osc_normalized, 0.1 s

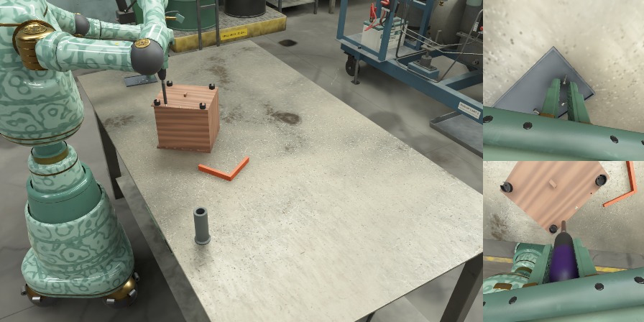R 407 -188 1105, 1 0 -100, 34 -94 0, 30. L 527 420 778, 0 0 -100, 45 -89 0, 13. Base. Camera 7 -1523 1711, 37 71 -59, 88 -47 -1

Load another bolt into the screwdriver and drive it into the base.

[0.004, 0.001, -0.007, 0.000, 0.000, 0.000, 1.00, 0.000, 0.000, 0.000, 0.000, 0.000, 0.000, 0.77, 0.000, 0.000, 0.000]
